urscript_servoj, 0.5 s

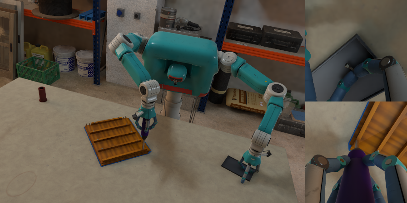R joints 108 28 -109 68 -58 67 30, 542 -79 167, 0 2 -100, -94 -34 0, 29, tips 0 -21 122, 21 0 122, 0 22 122, -21 0 122. L joints 59 66 -75 76 -92 67 93, 498 449 2, 0 0 -100, 32 95 0, 0, tips 0 6 110, 88 0 115, 0 -6 111, -88 0 115. Torso joints 410. Base. Camera 1486 69 915, -84 -12 -53, -21 97 12
servoj([1.8823, 0.4886, -1.8997, 1.1863, -1.0081, 1.1770, 0.5310]) # right
rq_move(197) # right
set_thumb([0.000, -0.021, 0.122]) # right
set_index([0.021, 0.000, 0.122]) # right
set_middle([0.000, 0.022, 0.122]) # right
set_ring([-0.021, 0.000, 0.122]) # right
servoj([1.0230, 1.1559, -1.3067, 1.3249, -1.6038, 1.1769, 1.6186]) # left
rq_move(255) # left
set_thumb([0.000, 0.006, 0.110]) # left
set_index([0.088, 0.000, 0.115]) # left
set_middle([0.000, -0.006, 0.111]) # left
set_ring([-0.088, 0.000, 0.115]) # left
set_torso([0.410])
set_base([0.000, 0.000, 0.0000])

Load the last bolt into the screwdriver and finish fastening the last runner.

servoj([1.8768, 0.4859, -1.9016, 1.1841, -1.0090, 1.1745, 0.5301]) # right
rq_move(226) # right
set_thumb([0.001, 0.003, 0.109]) # right
set_index([-0.013, 0.000, 0.099]) # right
set_middle([0.006, -0.010, 0.101]) # right
set_ring([0.010, 0.000, 0.103]) # right
servoj([1.0827, 1.1866, -1.2783, 1.3973, -1.5715, 1.2461, 1.5151]) # left
set_thumb([0.000, 0.002, 0.108]) # left
set_index([0.082, 0.000, 0.119]) # left
set_middle([0.000, 0.001, 0.106]) # left
set_ring([-0.077, 0.000, 0.121]) # left
set_base([0.000, 0.000, 0.0001])
